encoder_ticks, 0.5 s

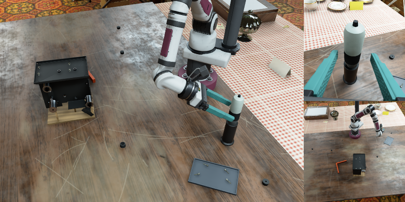R joints 2 39 114 32 88 0, 291 187 152, -31 83 -47, 94 35 0, 64. Camera 1024 250 795, -68 -31 -66, -42 91 1
2073,2493,3350,2415,3049,2043,64

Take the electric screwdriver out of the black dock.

2040,2506,3370,2466,3012,2034,64
